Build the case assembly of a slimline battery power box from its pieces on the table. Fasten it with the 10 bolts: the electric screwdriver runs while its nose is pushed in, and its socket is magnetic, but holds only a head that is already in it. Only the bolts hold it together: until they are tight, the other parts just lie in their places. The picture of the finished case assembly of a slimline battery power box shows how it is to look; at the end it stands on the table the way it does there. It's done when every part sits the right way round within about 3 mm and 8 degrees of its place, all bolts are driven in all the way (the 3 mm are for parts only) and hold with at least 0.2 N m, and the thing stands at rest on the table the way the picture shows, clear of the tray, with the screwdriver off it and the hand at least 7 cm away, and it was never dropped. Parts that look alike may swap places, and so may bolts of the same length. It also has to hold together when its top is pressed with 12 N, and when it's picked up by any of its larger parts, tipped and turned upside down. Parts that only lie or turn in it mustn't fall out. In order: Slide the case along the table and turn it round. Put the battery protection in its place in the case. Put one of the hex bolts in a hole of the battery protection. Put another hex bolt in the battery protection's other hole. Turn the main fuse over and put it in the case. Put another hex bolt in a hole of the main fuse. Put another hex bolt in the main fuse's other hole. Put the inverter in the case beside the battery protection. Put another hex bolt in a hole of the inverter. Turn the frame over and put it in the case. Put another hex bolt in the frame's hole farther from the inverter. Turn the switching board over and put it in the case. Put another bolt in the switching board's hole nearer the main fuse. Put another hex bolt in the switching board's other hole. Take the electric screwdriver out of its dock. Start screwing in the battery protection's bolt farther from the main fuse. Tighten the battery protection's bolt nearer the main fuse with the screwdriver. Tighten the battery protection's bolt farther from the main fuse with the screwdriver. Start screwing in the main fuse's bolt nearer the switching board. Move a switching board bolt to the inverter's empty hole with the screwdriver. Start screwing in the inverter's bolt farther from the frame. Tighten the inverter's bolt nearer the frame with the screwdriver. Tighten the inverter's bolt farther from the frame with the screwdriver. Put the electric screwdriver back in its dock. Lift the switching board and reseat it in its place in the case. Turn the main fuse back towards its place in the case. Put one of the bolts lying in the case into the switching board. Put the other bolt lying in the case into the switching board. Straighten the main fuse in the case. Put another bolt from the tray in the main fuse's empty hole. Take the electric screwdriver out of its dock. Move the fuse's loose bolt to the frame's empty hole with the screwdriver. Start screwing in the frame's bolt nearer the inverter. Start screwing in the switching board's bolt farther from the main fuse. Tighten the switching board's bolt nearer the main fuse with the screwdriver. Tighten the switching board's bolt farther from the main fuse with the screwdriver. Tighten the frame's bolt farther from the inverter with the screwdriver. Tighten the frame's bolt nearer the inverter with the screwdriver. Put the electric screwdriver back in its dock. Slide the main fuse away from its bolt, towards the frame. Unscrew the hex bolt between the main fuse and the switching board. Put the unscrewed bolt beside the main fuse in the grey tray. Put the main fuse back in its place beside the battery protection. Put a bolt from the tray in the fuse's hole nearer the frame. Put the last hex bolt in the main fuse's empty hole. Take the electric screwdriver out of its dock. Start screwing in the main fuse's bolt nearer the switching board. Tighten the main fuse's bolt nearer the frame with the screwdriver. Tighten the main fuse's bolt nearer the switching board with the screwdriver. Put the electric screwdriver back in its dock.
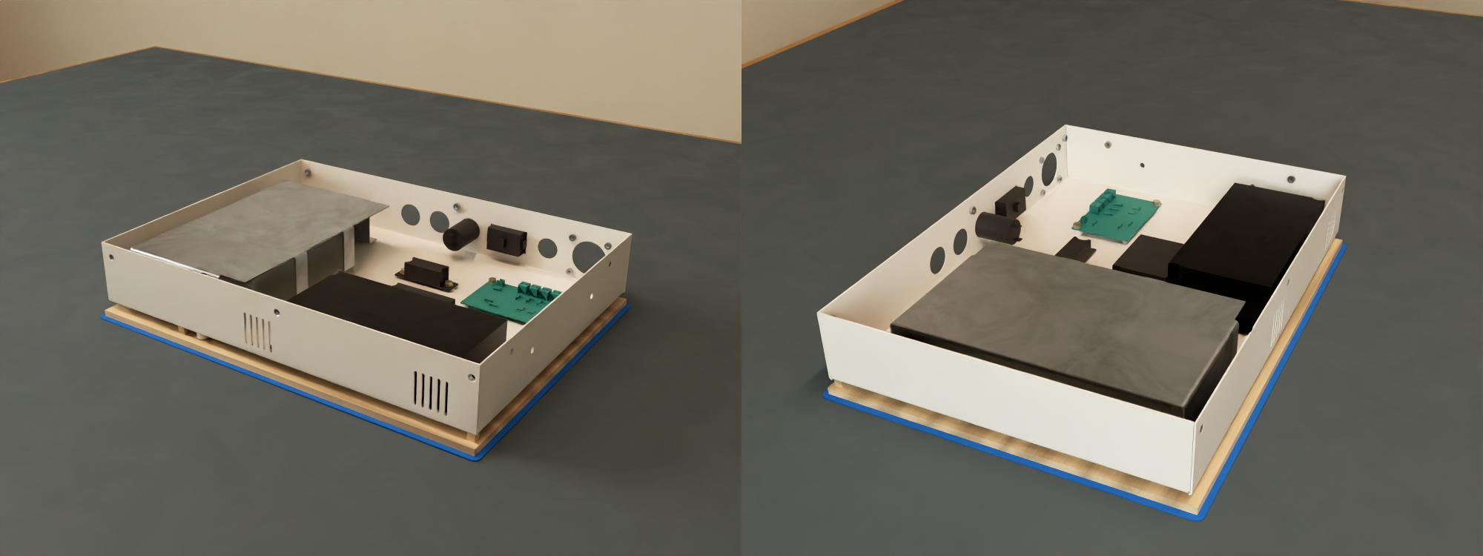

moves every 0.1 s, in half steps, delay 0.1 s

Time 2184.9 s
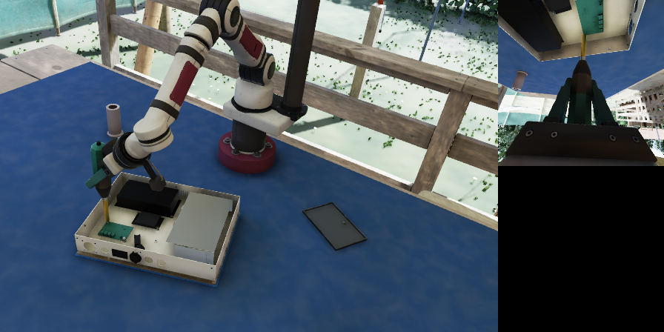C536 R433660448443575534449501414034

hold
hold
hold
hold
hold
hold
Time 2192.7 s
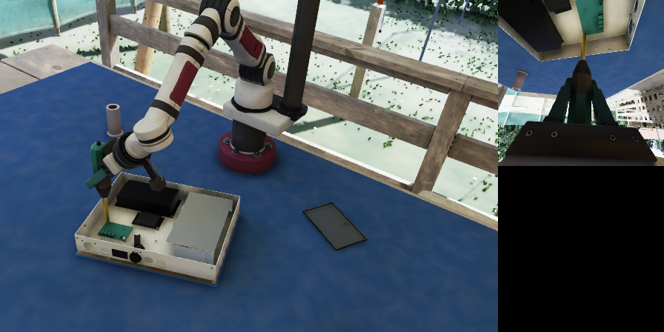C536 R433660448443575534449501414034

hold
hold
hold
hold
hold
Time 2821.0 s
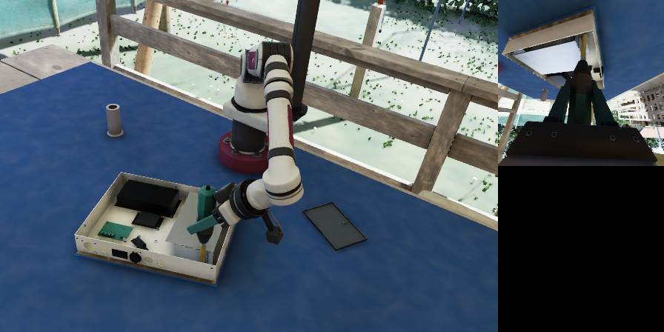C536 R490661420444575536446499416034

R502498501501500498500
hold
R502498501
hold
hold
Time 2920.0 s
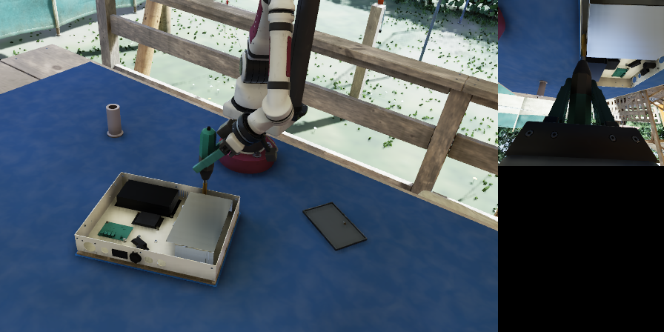C536 R487661470437575517474500403034

R500510500
R500510500
R500510500
hold
R499508502
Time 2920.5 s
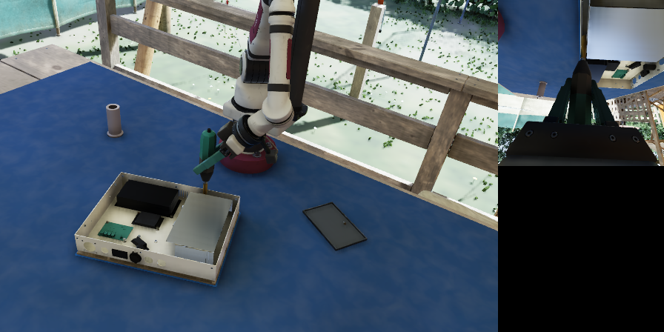C536 R487662470437576517474500403034

hold
hold
hold
R497506500
hold
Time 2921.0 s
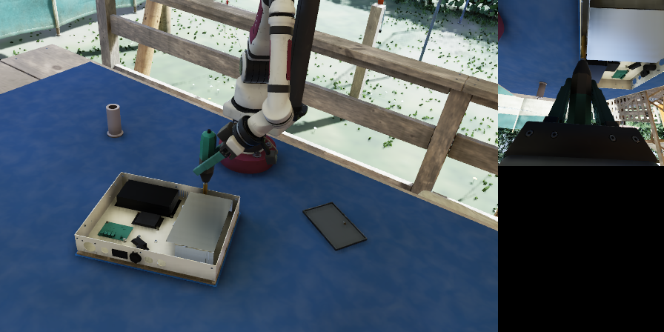C536 R487663470437575517474500403034

hold
R499506502
hold
hold
hold
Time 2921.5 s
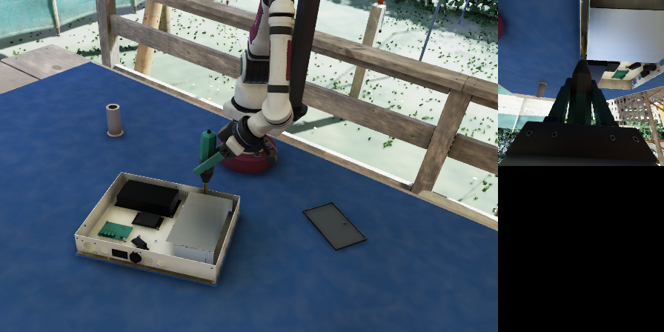C536 R487663470437576517474500403034

R497506500
hold
R499506502
R499508502
R497508500
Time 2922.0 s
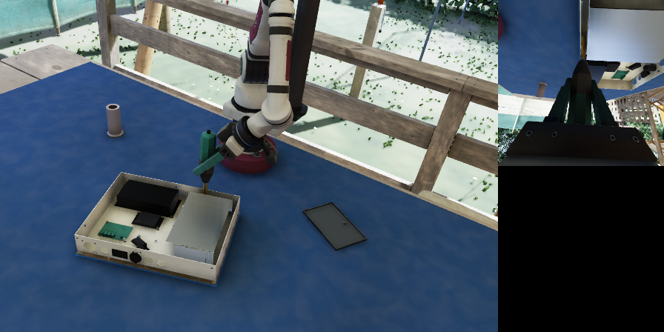C536 R487663470437576517474500403034

hold
hold
hold
hold
hold
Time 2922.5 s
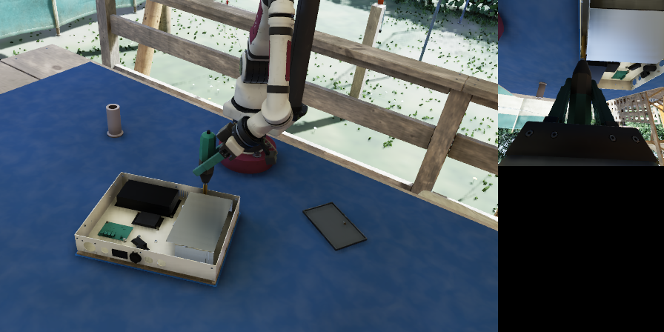C536 R487663470437576517475500403034

hold
hold
hold
hold
hold
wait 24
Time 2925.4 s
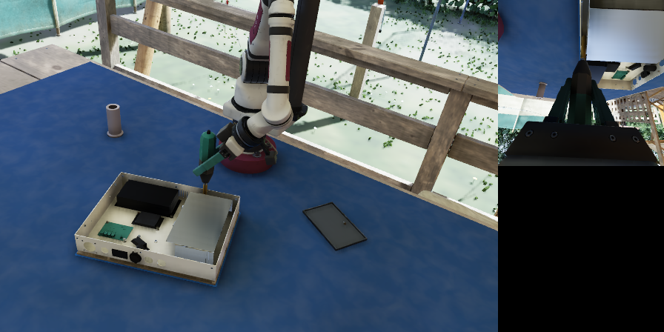C536 R487663470437576517474500403034

hold
hold
hold
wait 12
R499506502
hold
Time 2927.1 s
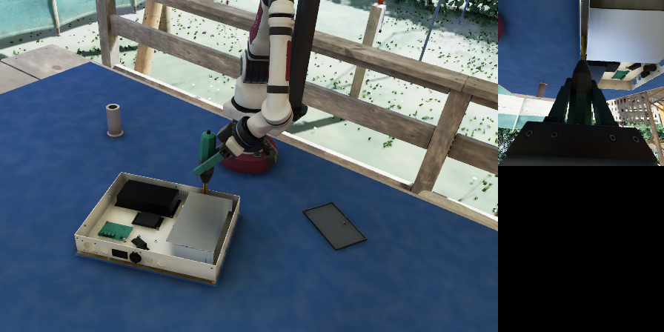C536 R487663470437576517474500403034

hold
hold
R500506500
hold
hold
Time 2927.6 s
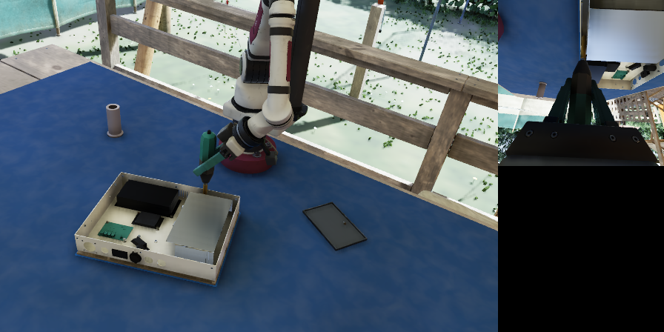C536 R487663470436575517474500403034

hold
hold
hold
hold
hold
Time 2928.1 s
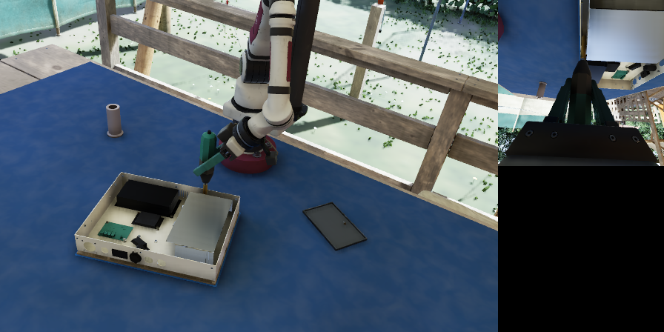C536 R487663470436575517474500403034

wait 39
R500502500
R500496500
R500496500
R500496500
hold
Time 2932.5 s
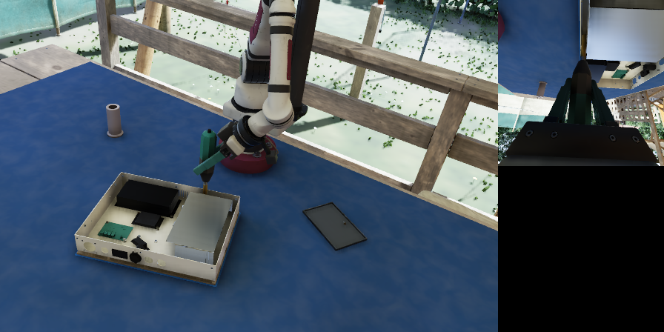C536 R487662470436575517474500403034

hold
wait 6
R500496500
R500494500
R500490500
R502486501
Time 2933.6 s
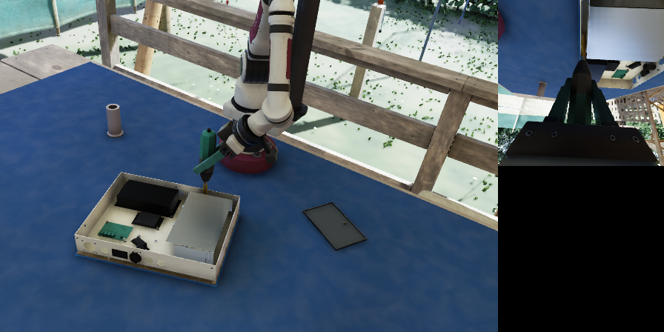C536 R487662470437576517474500403034

R502482501
R500476500
R500472500
R500470500
R501468498
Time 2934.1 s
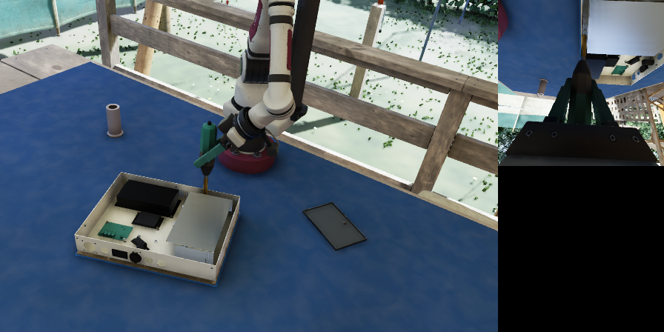C536 R487656470437576517474500403034

R501470498
R500480500
R500490500
hold
hold
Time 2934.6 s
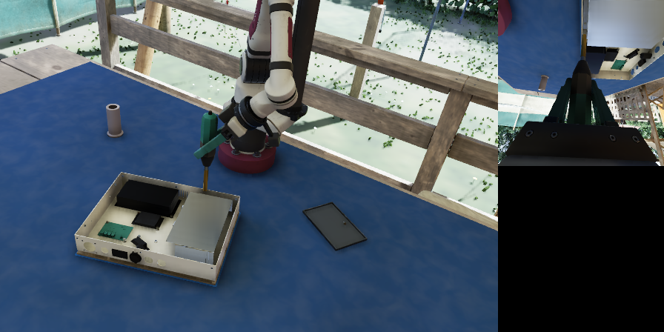C536 R487651470437575517474500403034

hold
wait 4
R500494500
R500486500
R496476499500502500500
R486468499500508500500
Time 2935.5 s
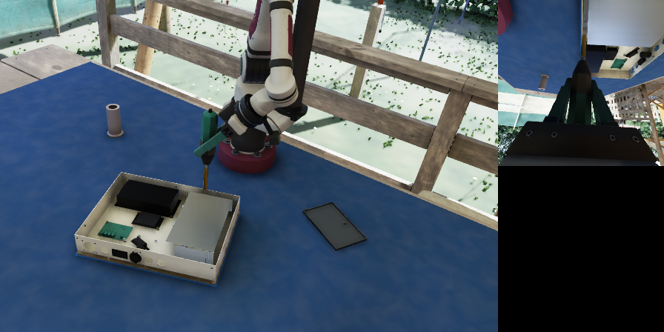C536 R487649470437575517474500404034

R467472501500516503500
R450478504500524503500
R436482510500532503500
R425484518500536503500
R420486521501536506500
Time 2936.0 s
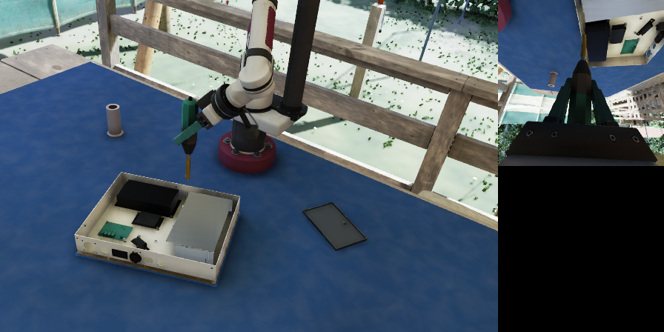C536 R474643471442575531454500411034

R421488524501536506500
R423488531502536504500
R425488539500536503500
R426486548500538503500
R427484553502538504500
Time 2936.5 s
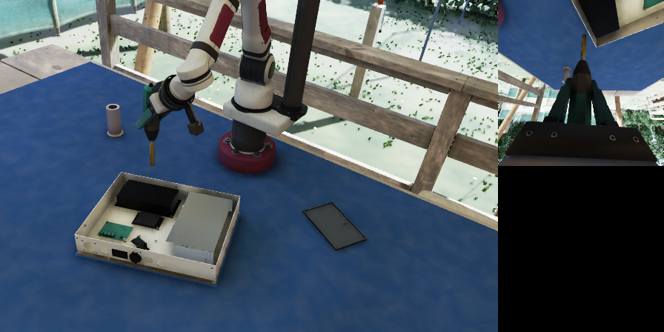C536 R453640480455575549426500433034

R428486559502536504500
R429488567500536503500
R436490575500536503500
R440490580502536501500
R446490582502538501500
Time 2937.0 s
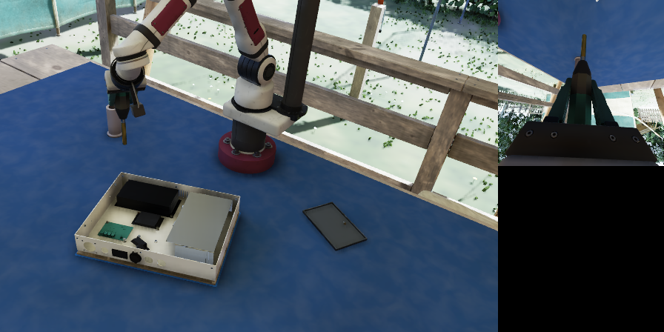C536 R435637499475574562407499463034

R450492585502538501500
R456494591503536502500
R461494598502536501500
R467492600500536503500
R470492599500536503500
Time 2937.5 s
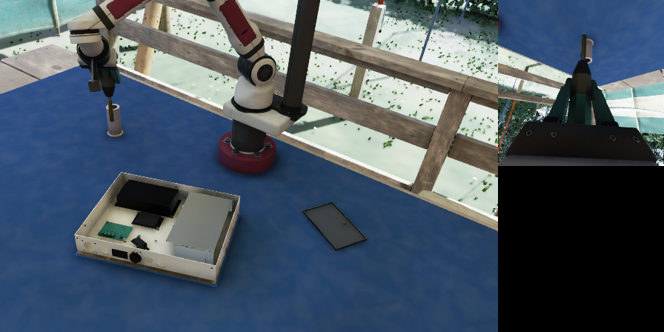C536 R423636523498575567400500498034

R475492598502534501500
R482496596502532501500
R490498585502528501500
R497500569500522500500
R497508545500514500500
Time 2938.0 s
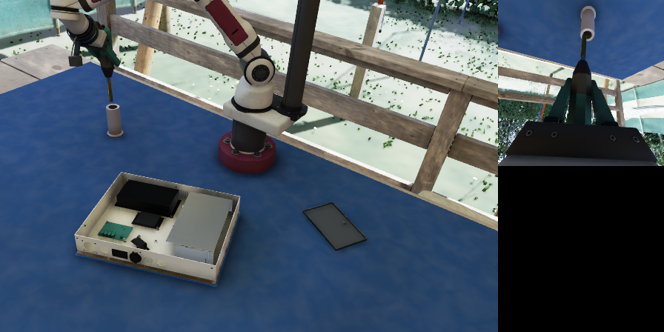C536 R418635548518575564404499528034

R499514522502508501500
R500510507
R499504502
hold
hold
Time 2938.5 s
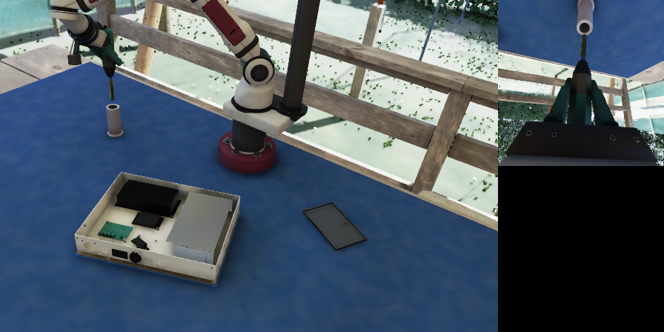C536 R418637553521575563405499532034

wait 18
R501510498
R501530496
R499544494498500499500
R500550497
R498552499
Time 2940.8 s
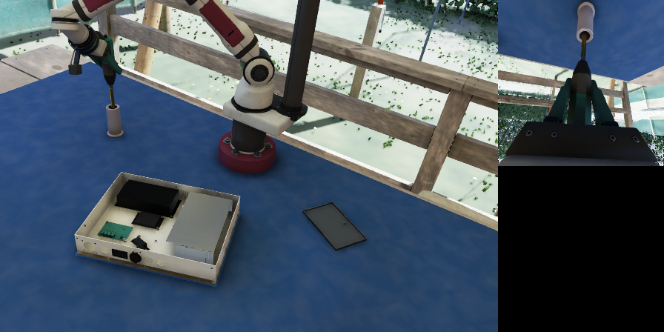C536 R418645552521575563405500533034

R498550499
R500550500
R500550500
R500542500
R500532500
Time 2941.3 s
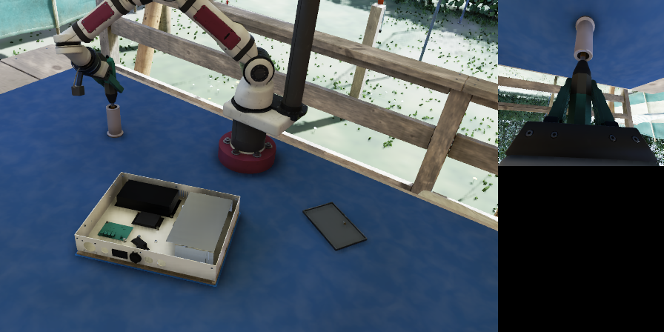C536 R418659552521575563405500533034

R500522500
R501516498
R501510498
hold
hold
